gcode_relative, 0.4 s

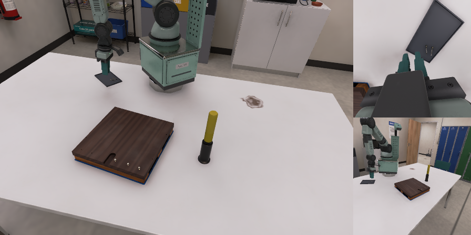R 289 -146 82, 9 -4 -100, -67 -74 -3, 15. Camera 597 930 684, -45 -62 -65, -83 55 5

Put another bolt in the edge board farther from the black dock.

G91 G1 X-30.5 Y-46.6 Z-13.8 A1.9 B4.2 C-8.4 S15.3
